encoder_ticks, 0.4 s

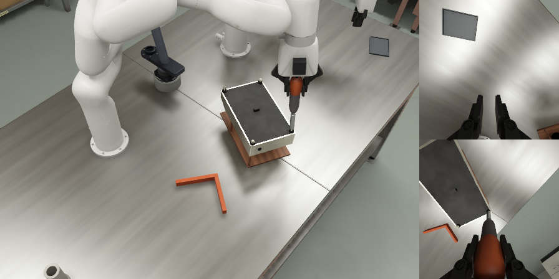R joints 28 14 16 91 -11 70 99, 503 29 288, 14 -2 -99, 80 60 10, 34. L joints -115 60 106 122 -56 86 49, 430 559 200, 0 0 -100, 61 -79 0, 20. Camera 857 -725 1065, -41 46 -79, 75 67 0
2363,2209,2227,3087,1928,2845,3178,34,744,2725,3252,3440,1406,3023,2601,20

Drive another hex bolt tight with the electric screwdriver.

2338,2310,2221,2946,1982,2944,3122,0,744,2726,3252,3440,1406,3023,2601,20
